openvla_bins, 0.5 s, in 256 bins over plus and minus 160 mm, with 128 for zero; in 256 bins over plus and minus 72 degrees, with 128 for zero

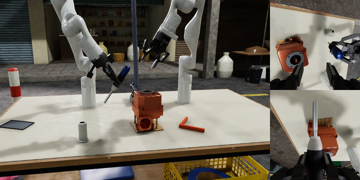R -90 -46 1137, 58 75 30, -16 -26 95, 32. L 69 -138 1138, -50 86 14, -85 -45 -26, 50. Camera 513, 0 -97 -25

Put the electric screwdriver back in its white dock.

62 152 93 132 136 99 0 220 144 146 130 132 114 150
